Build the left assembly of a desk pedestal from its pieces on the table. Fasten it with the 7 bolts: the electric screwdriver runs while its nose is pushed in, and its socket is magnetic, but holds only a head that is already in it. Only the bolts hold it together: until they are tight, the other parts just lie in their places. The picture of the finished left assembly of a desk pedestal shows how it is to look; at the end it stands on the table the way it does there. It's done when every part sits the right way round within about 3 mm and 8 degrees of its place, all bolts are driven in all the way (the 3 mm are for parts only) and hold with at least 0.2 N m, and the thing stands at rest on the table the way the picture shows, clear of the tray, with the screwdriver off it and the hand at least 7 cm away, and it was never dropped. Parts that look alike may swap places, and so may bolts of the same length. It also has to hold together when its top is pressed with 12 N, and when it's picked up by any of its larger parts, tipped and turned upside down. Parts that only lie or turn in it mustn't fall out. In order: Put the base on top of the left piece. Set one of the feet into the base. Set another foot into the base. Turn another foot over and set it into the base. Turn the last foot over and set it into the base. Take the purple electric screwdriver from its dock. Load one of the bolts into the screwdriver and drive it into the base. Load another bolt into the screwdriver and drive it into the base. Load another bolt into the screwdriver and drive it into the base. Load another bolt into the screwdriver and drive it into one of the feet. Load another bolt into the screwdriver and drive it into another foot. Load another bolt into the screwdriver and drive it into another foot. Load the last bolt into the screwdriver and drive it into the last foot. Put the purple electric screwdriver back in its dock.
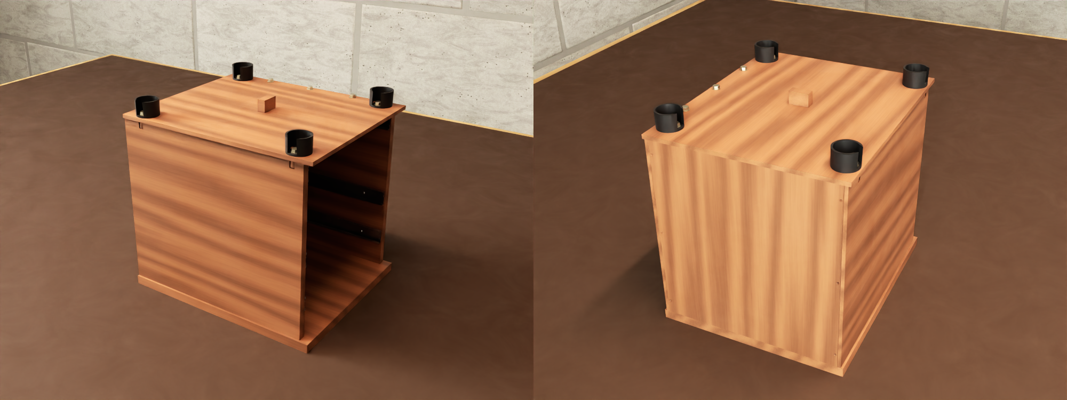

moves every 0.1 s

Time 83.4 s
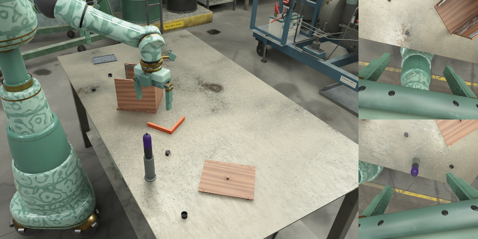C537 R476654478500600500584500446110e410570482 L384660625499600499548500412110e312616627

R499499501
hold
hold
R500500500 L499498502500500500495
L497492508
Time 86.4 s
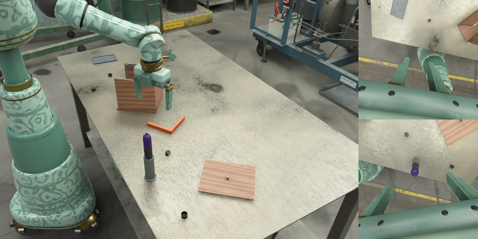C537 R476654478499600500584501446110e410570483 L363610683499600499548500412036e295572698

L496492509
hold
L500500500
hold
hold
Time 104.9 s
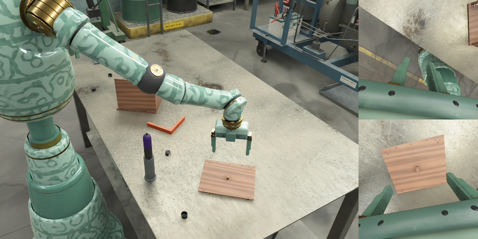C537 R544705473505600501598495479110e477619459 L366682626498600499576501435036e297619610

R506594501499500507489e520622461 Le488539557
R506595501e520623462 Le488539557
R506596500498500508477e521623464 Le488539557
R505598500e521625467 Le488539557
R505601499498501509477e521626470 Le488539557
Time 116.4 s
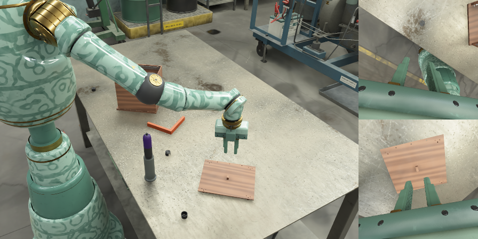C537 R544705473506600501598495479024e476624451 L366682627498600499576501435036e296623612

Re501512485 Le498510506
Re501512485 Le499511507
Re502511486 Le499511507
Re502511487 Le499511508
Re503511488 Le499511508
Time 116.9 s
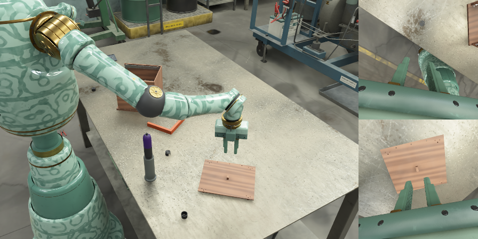C537 R544705473506600501598495479024e477630444 L366682626498600499576501435036e295628615

Re503511488 Le500511508
Re503510489 Le500511508
Re503509490 Le500511507
Re503508491 Le500511507
Re503507492 Le501510507
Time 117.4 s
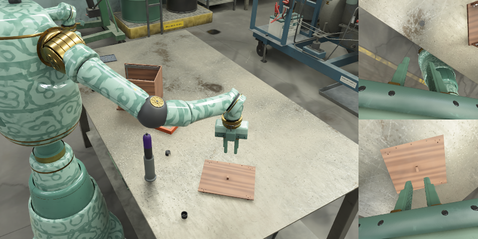C537 R544705473506600501598495479024e479635438 L366682626498600499576501435036e295634619

Le501509507
hold
Re502505495 Le501508505
R500500499
Re503505495 L499502499e501509506
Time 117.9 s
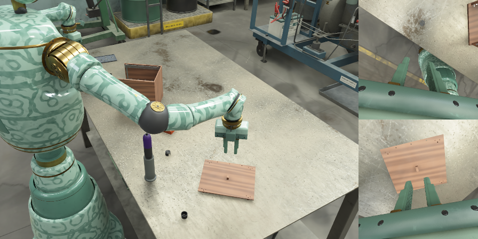C537 R544705473505600501598495479024e480638435 L366682626498600499576501435036e295638622

hold
hold
R500499500 L500499500e501502503
hold
hold
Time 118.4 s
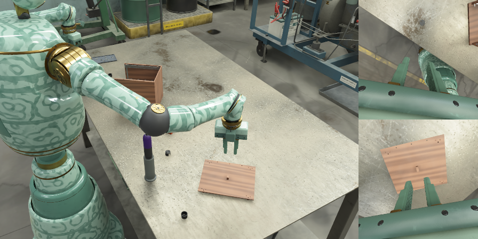C537 R544705473505600501598495479024e481639434 L366682626498600499576501435036e296640623

hold
hold
hold
hold
hold
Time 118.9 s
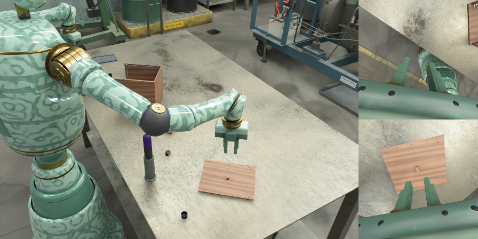C537 R544705473505600501598495479024e481638434 L366682626498600499576501435036e296640623

hold
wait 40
R500501500
R500508499
R499517498500500501500
R499526498500500502500
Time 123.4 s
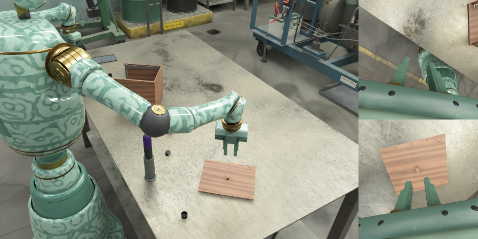C537 R544709473505600501598496479024e480641435 L366682626498600499576501435036e296640623

R499532499500501502500
R500535499499501502500
R500535499
R499533498499500501500
R499531497499501501500
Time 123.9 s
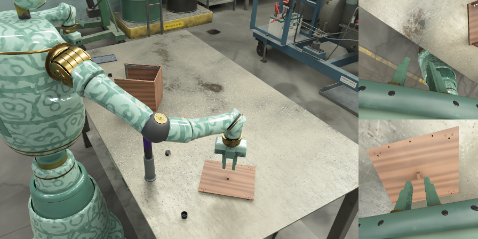C537 R544726472501600500598499478024e480652442 L366682626498600499576501435036e296640623

R500525498
R501519499500500500500
R500514499
R500512499
R500507499
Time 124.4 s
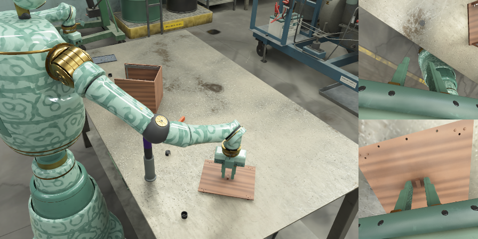C537 R544736472500600500598500478024e479657448 L366682626498600499576501435036e296640623

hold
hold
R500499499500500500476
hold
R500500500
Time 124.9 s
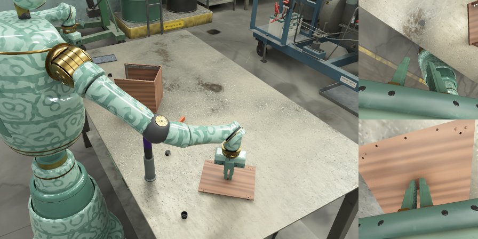C537 R544737471500600500598500478007e479658449 L366682626498600499576501435036e296640623

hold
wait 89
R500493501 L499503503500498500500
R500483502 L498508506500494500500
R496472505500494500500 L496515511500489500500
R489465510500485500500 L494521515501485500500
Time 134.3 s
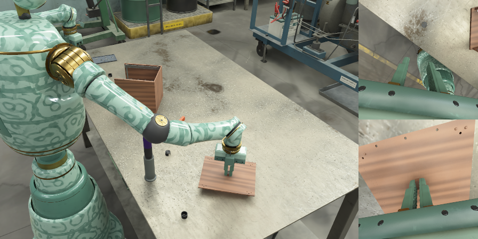C537 R543731473500600500598500481008e480655445 L365686629498600498581501441036e295641623

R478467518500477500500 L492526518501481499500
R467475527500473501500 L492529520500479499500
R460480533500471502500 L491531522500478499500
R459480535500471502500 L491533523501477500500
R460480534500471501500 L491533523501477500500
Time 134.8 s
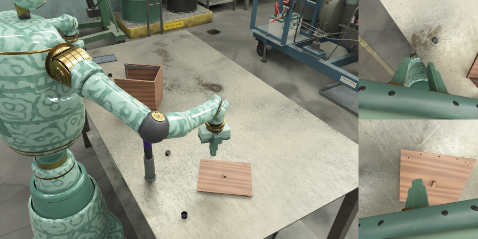C537 R527717486501600499596500527000e479646435 L361701640499600498597501475036e292645620

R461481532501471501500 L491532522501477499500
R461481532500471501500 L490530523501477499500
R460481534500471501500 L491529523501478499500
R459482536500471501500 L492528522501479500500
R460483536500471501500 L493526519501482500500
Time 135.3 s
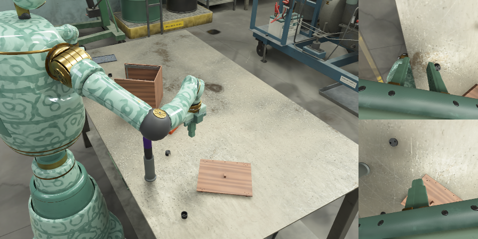C537 R507708504500600499571500571000e480645437 L357717651500600499599500515036e293651618

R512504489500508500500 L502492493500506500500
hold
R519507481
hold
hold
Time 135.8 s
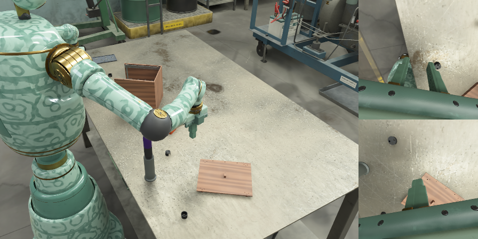C537 R510709501500600499575500566000e480644436 L357715649500600499600500510036e293650618

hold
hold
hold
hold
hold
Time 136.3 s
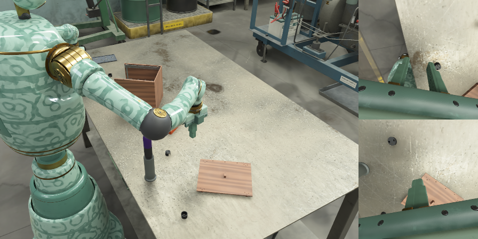C537 R510709501500600499575500566000e480644436 L357715650500600499600500510036e293650618

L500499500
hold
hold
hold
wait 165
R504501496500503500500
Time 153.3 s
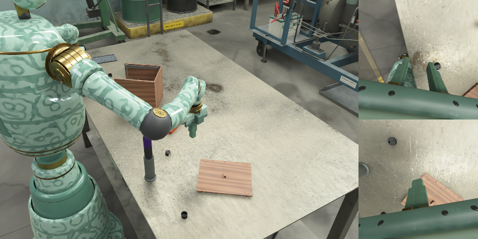C537 R510709501500600499576500565000e480644436 L357715650500600499600500510036e293650618

R510504491500508500500
R519508483500514500514
R527511476500520500509
R533513471500524499500
R536515469500526499503e497505499
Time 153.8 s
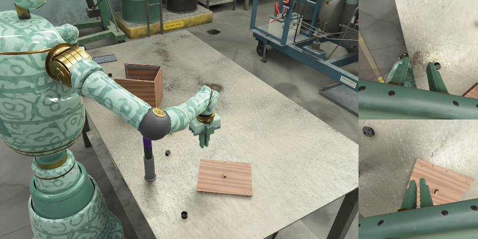C537 R523714490500600499592500538008e480643435 L357715650500600499600500510036e293650618

R537515469500527499510
R537515469500527500500
R535516471500527499506
R530519475500526499500
R521520483500520499500
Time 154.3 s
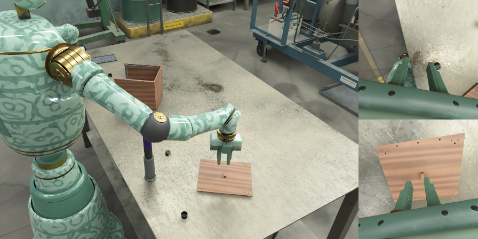C537 R540723476499600500600501492024e480649440 L357715650500600499600500510036e293650618

R510520491500512499500
R502515498
R500507500
hold
R500500500
hold
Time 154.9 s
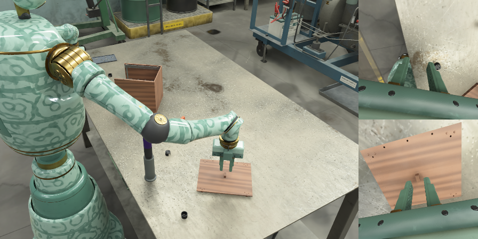C537 R541729475500600500599500485024e480653443 L357715650500600499600500510036e293650618

hold
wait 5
R499504500
R499510500
R499514500
R499513500500499500500
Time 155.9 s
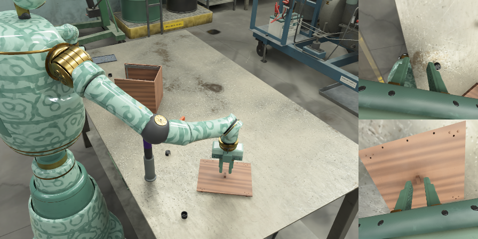C537 R541732475500600500599500485024e479655444 L357715650500600499600500510036e293650618

R499512499
R499511499
R499507500
hold
R500500500
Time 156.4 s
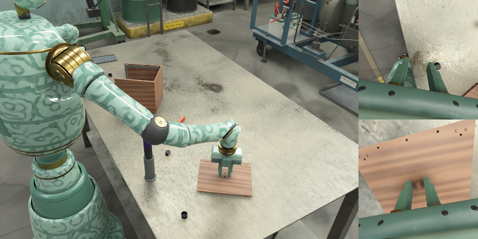C537 R541737475500600500599500486024e479657446 L357715650500600499600500510036e293650618

R500500499500500500476
hold
hold
hold
hold
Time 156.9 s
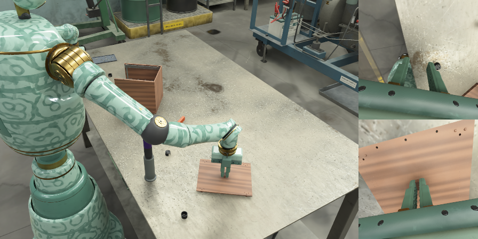C537 R541737475500600500599500486007e479657446 L357715650500600499600500510036e293650618

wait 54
R500498500 L500499500
R500489500 L500494500
R500479500500499500500 L499490500
R496468505500491500500 L498490502500497500500
R489463513500481501500 L497496505500493499500
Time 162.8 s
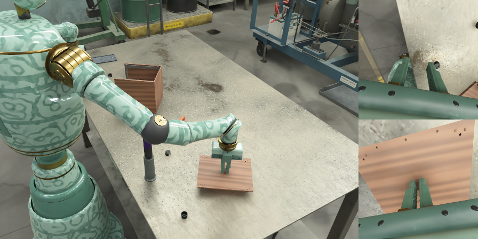C537 R540729475501600500600499491007e479653442 L357712650500600499599500511036e292648619

R481463523500475501500 L496510509500490499500
R475466531500473501500 L495523512500490500500
R471468534500472501500 L496527511500491500500
R470468534500471501500 L497523509500492500500
R470468534501471501500 L498516506501494500500
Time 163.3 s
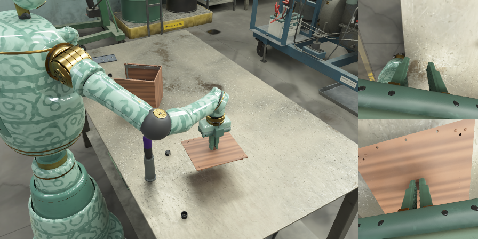C537 R528712490501600499593500538007e480644437 L355721655501600498596500527036e295652618

R470470535501472501500 L498510504501496500500
R471470536500472501500 L499505502
R471470536500471500500 L499502501500499500500
R471469536500471500500
R470471536500472501500
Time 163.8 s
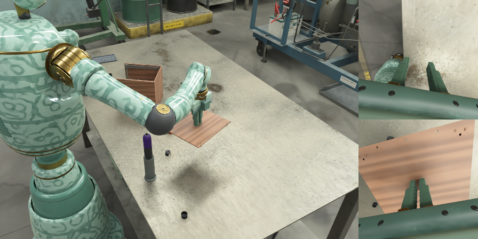C537 R513696508501600499563500578007e483644442 L355724657500600499595500531036e296653617

R470471536500472501500
R469472536501472501500
R468475538501471500500
R467479540500471500500e509507539 L500499499
R466484542500471500500
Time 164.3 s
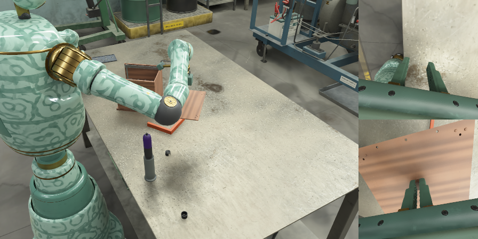C537 R497683527501600500516500599007e488646458 L355724656500600499595500531036e296653617

R466489542500471501500
R466494542500472500500
R465497542501472500500e501502545
R464499542501472500500e499498544
R465500542501472501500
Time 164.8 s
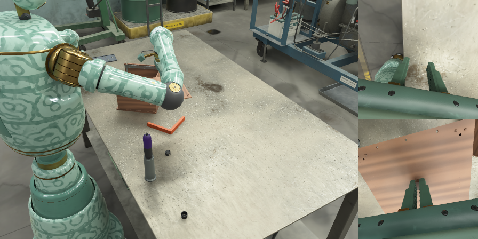C537 R479680549501600500465501594007e490647481 L355724656500600499595500531036e295653618

R465500542500473501500e492498546
R465500542500473500500
R465500542501472500500e486500546
R464502540501472501500
R465502540501472501500e479503542
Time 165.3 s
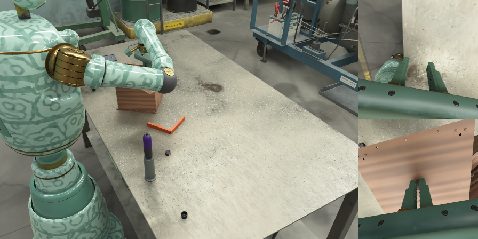C537 R461681571500600499424501565007e483647506 L355724656500600499595500531036e296653617

R466502540501473500500e477499541 L500499500
R467502541501473500500
R467501542501472500500
R465500542501472501500e466498538
R465500540501473500500
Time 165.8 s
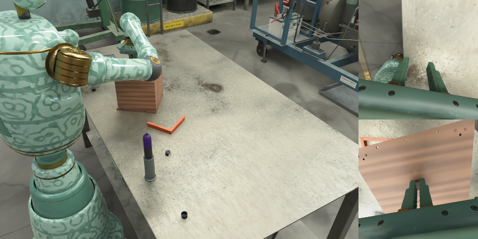C537 R443682592500600499402500520007e468646528 L355724657500600499595500531036e296653618

R467500539502474500500
R470501536502476501500
R477501528501481501500
R484502519501487500500
R493501510501494500500
